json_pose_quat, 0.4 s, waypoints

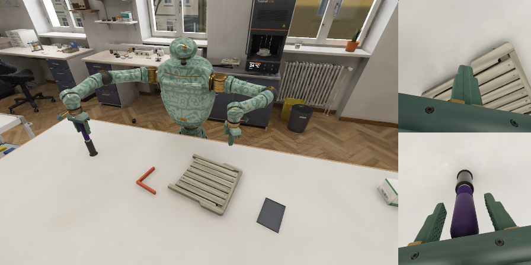R 610 -436 180, 2 0 -100, 1 -100 0, 60. L 411 392 148, 0 -1 -100, 82 57 0, 0. Base. Camera 1260 484 823, -77 -25 -58, -31 95 0
{"right": {"position": [0.610, -0.436, 0.180], "rotation": [0.001, -1.000, -0.003, -0.008], "gripper": 0.060}, "left": {"position": [0.411, 0.392, 0.148], "rotation": [0.004, 0.464, 0.886, -0.002], "gripper": 0.000}, "base": [0.000, 0.000, 0.000]}

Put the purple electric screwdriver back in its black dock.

{"right": {"position": [0.611, -0.437, 0.236]}}
